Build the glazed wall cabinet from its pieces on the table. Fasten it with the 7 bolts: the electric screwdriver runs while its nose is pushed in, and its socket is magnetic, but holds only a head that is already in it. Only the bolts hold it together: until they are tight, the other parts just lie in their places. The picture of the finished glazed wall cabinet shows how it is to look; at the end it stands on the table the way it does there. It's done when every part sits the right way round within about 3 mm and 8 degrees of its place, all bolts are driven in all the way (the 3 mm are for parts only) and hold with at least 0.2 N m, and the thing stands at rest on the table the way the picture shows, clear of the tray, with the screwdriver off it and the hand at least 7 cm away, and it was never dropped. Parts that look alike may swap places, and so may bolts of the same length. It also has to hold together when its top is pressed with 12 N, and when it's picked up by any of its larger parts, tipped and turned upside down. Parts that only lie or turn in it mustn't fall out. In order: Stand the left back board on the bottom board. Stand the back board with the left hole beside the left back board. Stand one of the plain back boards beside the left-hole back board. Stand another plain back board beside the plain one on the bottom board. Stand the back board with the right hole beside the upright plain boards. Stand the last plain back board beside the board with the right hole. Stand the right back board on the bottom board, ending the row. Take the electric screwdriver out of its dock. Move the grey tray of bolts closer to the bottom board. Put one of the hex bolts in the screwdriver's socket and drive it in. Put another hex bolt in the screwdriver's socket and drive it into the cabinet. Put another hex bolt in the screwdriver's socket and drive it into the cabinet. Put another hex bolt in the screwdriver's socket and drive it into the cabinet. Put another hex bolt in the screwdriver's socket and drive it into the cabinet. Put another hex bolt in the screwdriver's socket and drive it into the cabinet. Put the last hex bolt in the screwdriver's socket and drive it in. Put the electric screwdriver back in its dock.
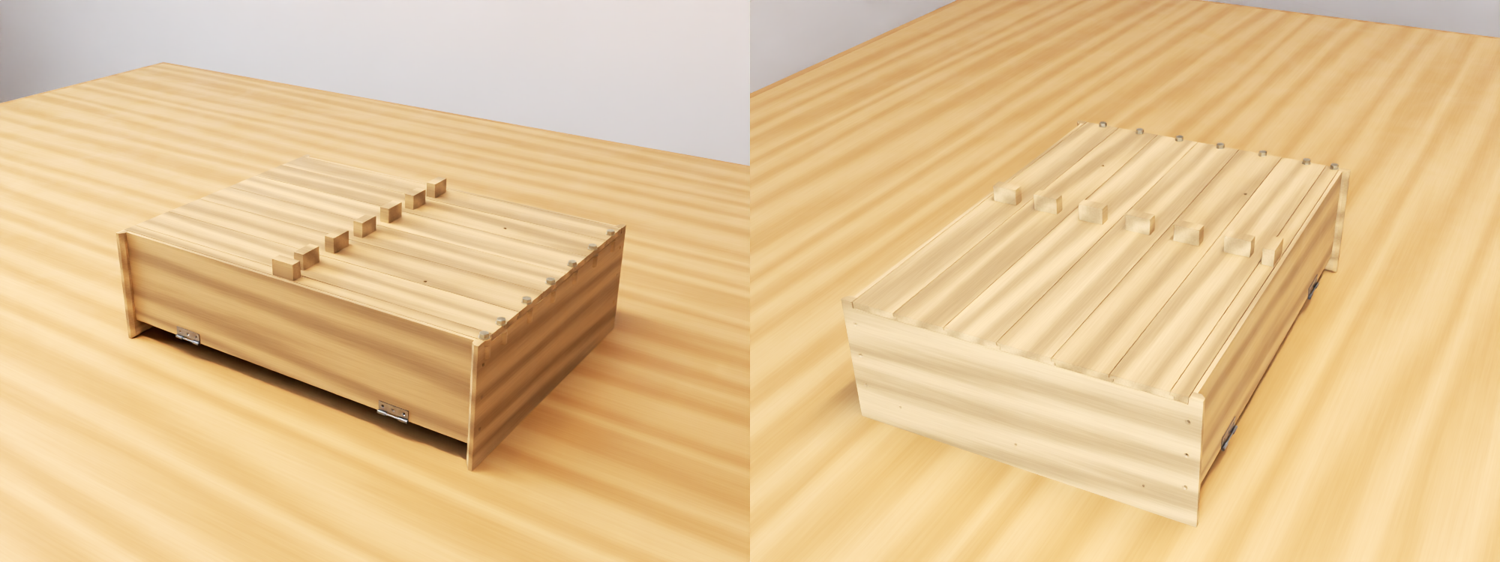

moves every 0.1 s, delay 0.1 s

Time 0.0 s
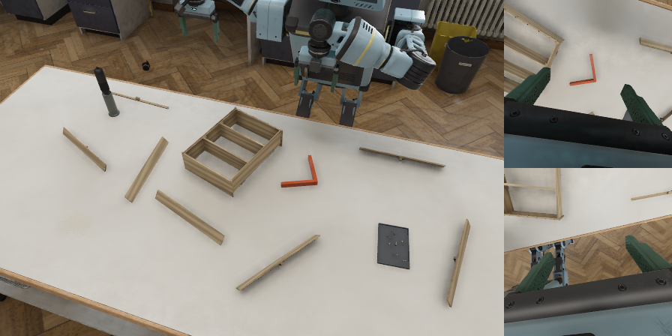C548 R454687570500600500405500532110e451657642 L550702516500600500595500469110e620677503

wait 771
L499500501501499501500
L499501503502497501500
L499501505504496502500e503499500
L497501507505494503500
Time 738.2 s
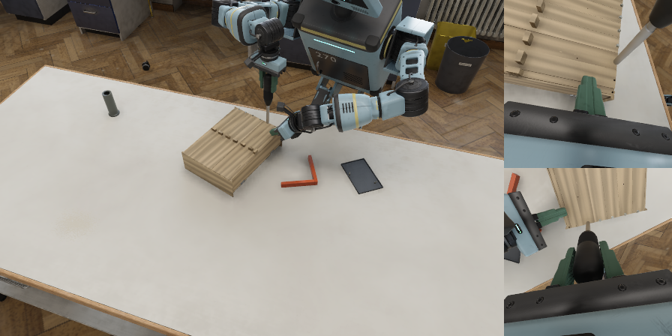C548 R513717534500600499420500560036e474679599 L516754517443570542560500580000e622696494

hold
hold
hold
hold
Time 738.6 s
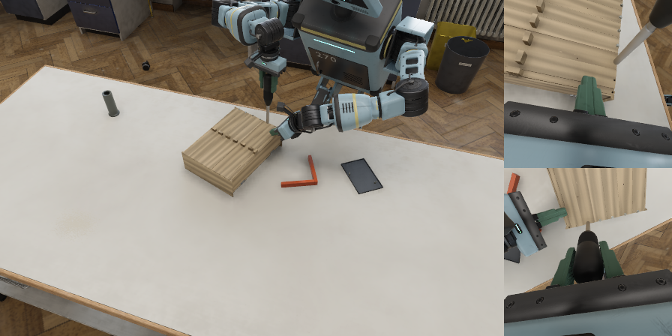C548 R513717534500600499420500560036e474679599 L516754517443570542560500580000e622696494

hold
hold
hold
hold
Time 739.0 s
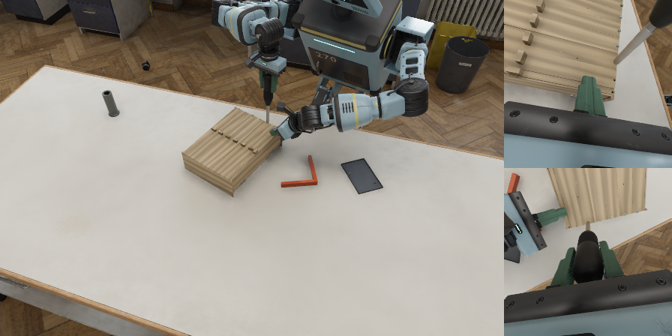C548 R513717534500600499420500560036e474679599 L516754517443570542560500580000e622696494

hold
hold
R500505500
hold
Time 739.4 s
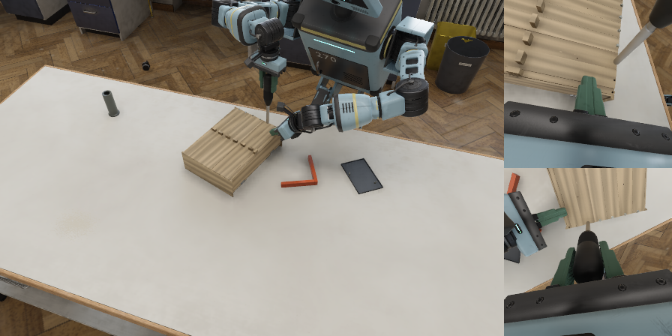C548 R513717534500600499420500560036e474679599 L516754517443570542560500580000e622696494

hold
hold
hold
hold
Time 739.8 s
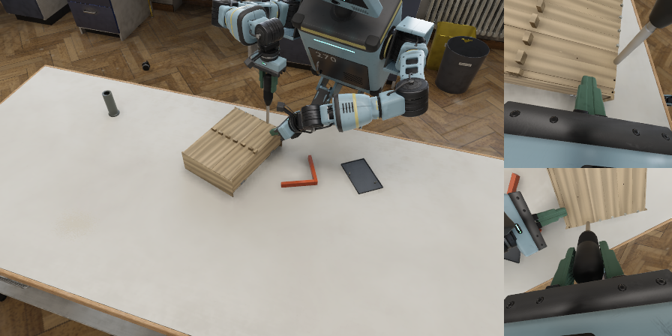C548 R513717534500600499420500560036e474679599 L516754517443570542560500580000e622696494

hold
hold
hold
hold
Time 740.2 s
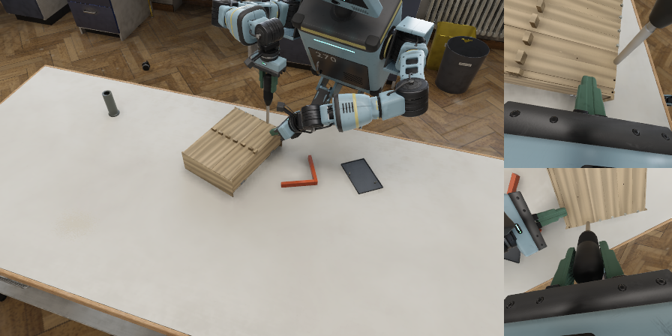C548 R513717534500600499420500560036e474679599 L516754517443570542560500580000e622696494

hold
hold
hold
hold
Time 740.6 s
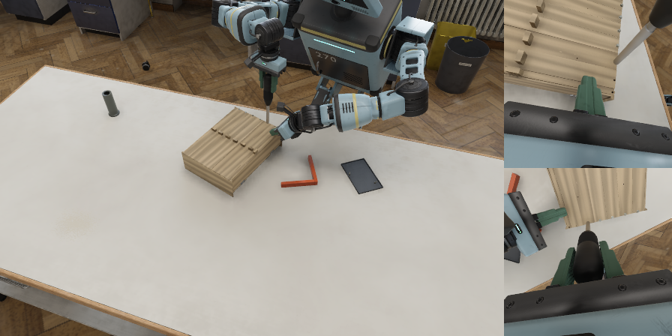C548 R513717534500600499420500560036e474679599 L516754517443570542560500580000e622696494

hold
hold
hold
hold
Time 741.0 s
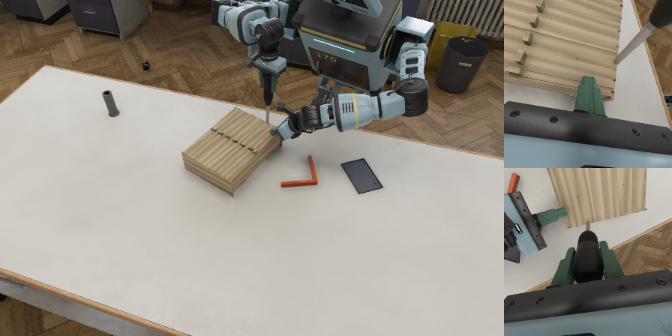C548 R513717534500600499420500560036e474679599 L516754517443570542560500580000e622696494

hold
hold
hold
hold
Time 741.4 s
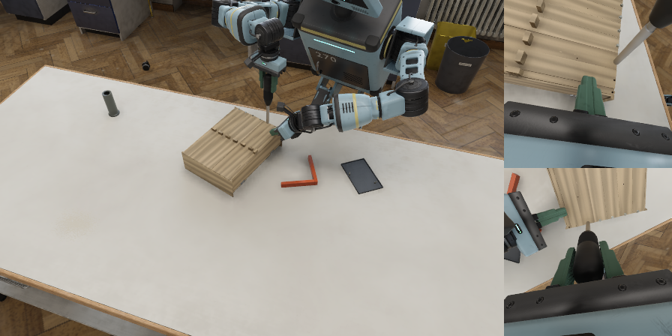C548 R513717534500600499420500560036e474679599 L516754517443570542560500580000e622696494

hold
hold
hold
hold
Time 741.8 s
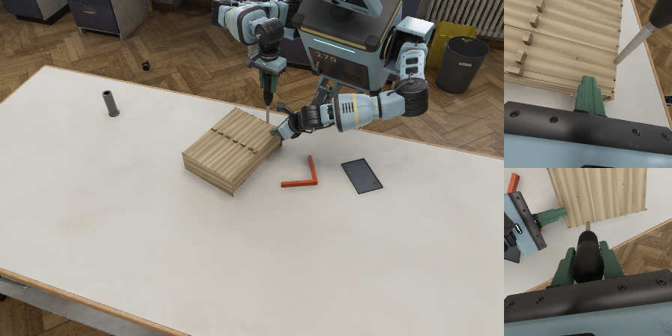C548 R513717534500600499420500560036e474679599 L516754517443570542560500580000e622696494

hold
hold
hold
hold
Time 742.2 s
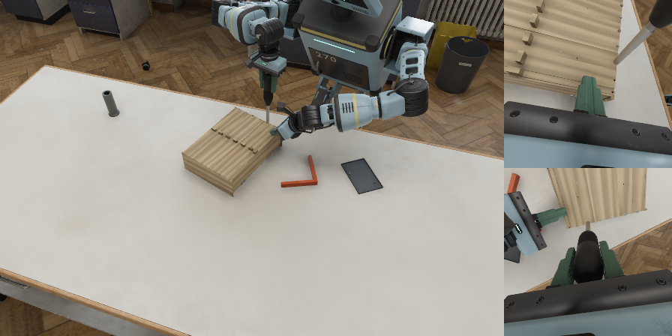C548 R513717534500600499420500560036e474679599 L516754517443570542560500580000e622696494

R500504500 L500503500
R500503500 L500505500
L499505500
R500502500 L499504500
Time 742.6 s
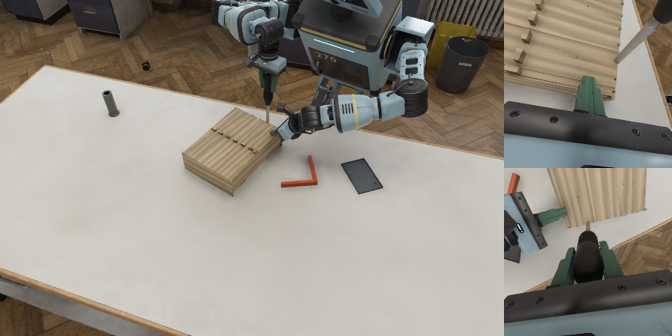C548 R513717534500600499420500560036e474679599 L516755517443570543560500580000e622697494

R500501500
R501499500 L500502500
R501497500
R500496500
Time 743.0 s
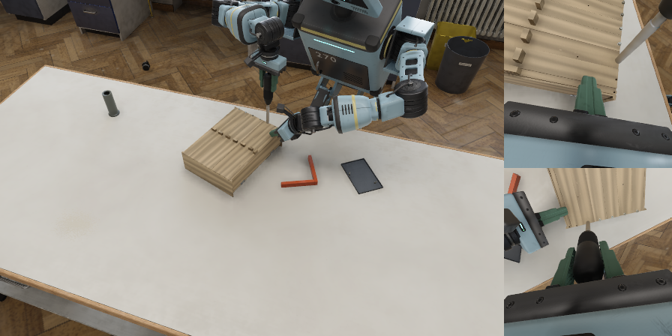C548 R513716534499600499420500560036e474679599 L516755517443570543560500580000e622697494

R500492500
R500489500
R501488500 L500500500
R500487500 L500497500
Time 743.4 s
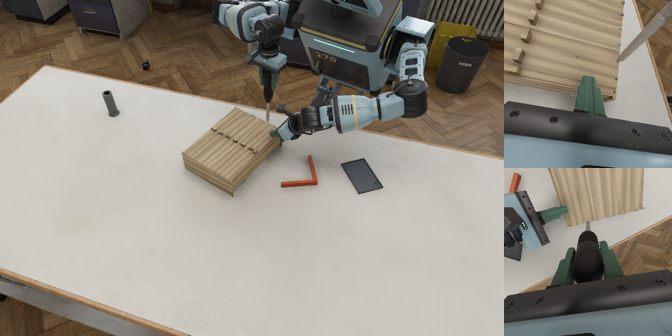C548 R513713534500600500420500560036e475678598 L516755517443570543560500580000e622697494

R500486500 L501491500
R501486500 L502485500499501500514
R505482496497496497500 L510484497494506501506
R510478491494491493500 L519486492488512502500
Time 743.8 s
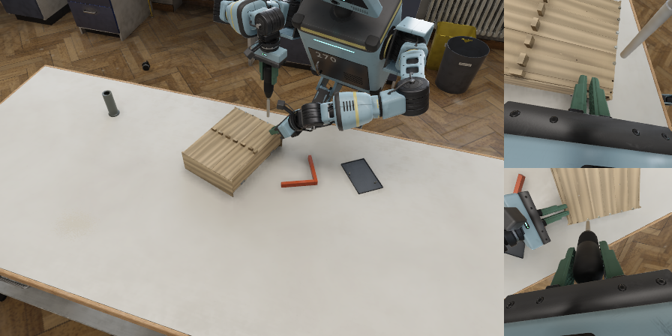C548 R514708534501600500420501559036e476676598 L517751517444571542561501579013e623695494

R515480487492486490500 L527495488483517503497
R518485483490483489500 L532503487480521503506e520491498
R518488482489484489500e499506497 L533508487479523502500
R516489484489485490500 L533508487480524501503e518496498
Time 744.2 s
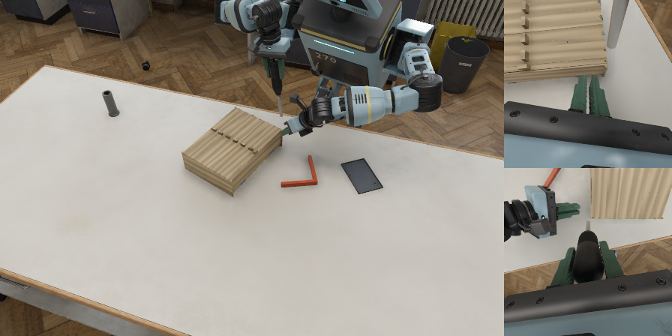C548 R520700528517598488410520539036e477677597 L529750512452579537580523556006e631691493

R514490487489487492500 L533507487481525501500
R511495490492490493500 L536512487482525500500
R508493493494493495500 L534507486483526500500
R505496496496495497500 L533508487484526499504e517496500
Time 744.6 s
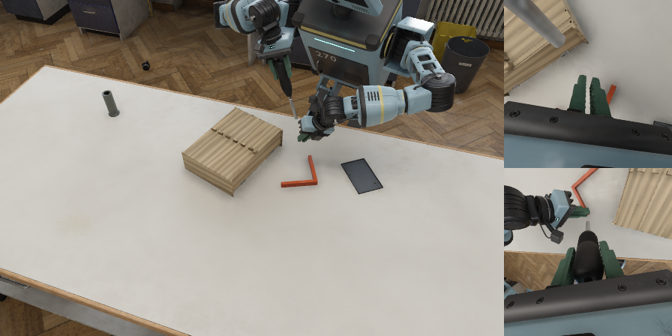C548 R526696522531593479408535519036e476679595 L544753506462588529593535515008e640690492

R504497497497497498500 L532509487484527499500
R502497498498498498500 L532509487485527498500
R501499498499499499500 L534510487486527497500
R501498499 L534507485486528497505
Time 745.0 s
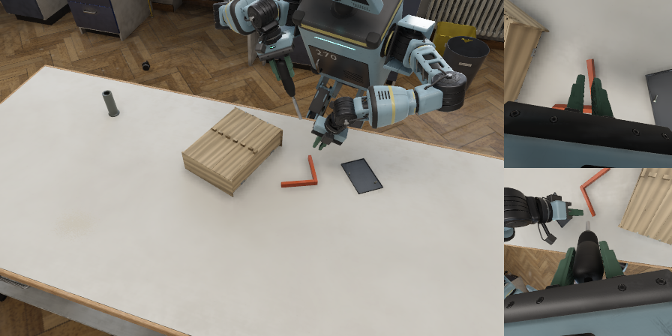C548 R527696521535591477409539513036e476680595 L559757500475595520590531468012e647690492

R501498500499500500500 L534507486488528496500
L533507487489528495500e515497503
L533507487489529494500
L533507487490529494503
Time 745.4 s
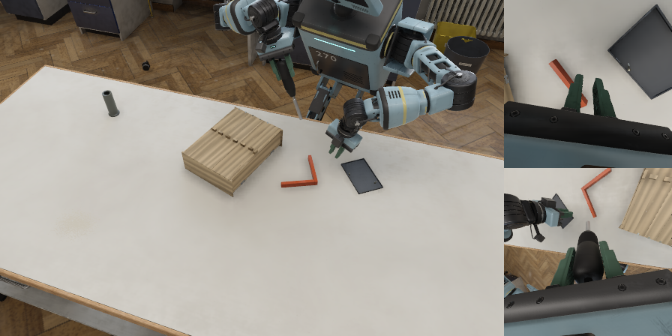C548 R527696521535591476409539513036e476681595 L574761494487599511569517429017e655690493

L529505488492526494500
L525506491494522494500
L519507492496517495500e507498502
Re499498502 L514509494497512496500
